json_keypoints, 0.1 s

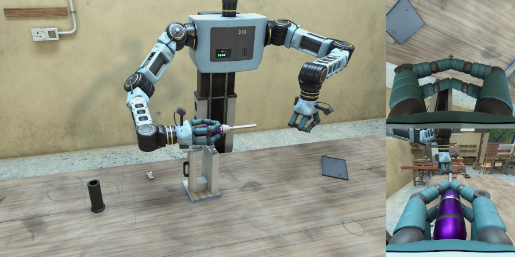R 520 -185 266, 2 100 2, 100 -2 0, 0, tips 20 -6 129, 19 5 131, -19 9 129, -19 -10 130. L 489 154 202, -1 1 -100, 40 -92 -2, 0, tips 19 5 108, 19 -4 108, -19 -5 108, -19 5 108. Base. Camera 1327 -441 709, -87 19 -46, 22 98 0
{"right": {"points": [517.9, -304.9, 263.0, 510.3, -184.8, 265.9, 530.3, -185.2, 265.8], "thumb": [19.9, -6.3, 129.4], "index": [18.6, 5.0, 130.7], "middle": [-18.6, 9.4, 129.3], "ring": [-18.6, -10.1, 129.9]}, "left": {"points": [489.8, 152.9, 322.4, 493.0, 145.3, 202.3, 485.1, 163.7, 202.6], "thumb": [18.6, 4.8, 108.3], "index": [18.6, -4.3, 108.3], "middle": [-18.6, -5.2, 108.4], "ring": [-18.6, 5.1, 108.4]}, "base": [0.0, 0.0, 0.000]}

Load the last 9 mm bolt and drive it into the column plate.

{"right": {"points": [517.7, -304.7, 263.6, 510.1, -184.6, 266.5, 530.1, -185.0, 266.4], "thumb": [18.8, 1.4, 125.9], "index": [18.6, -10.2, 122.6], "middle": [-18.6, -2.4, 124.5], "ring": [-18.6, 3.0, 124.2]}, "left": {"points": [492.1, 137.3, 332.0, 493.5, 129.4, 211.8, 489.4, 149.0, 212.2], "thumb": [18.6, -2.1, 102.5], "index": [18.6, 6.2, 99.4], "middle": [-18.6, 5.2, 100.0], "ring": [-18.6, -5.2, 100.0]}}
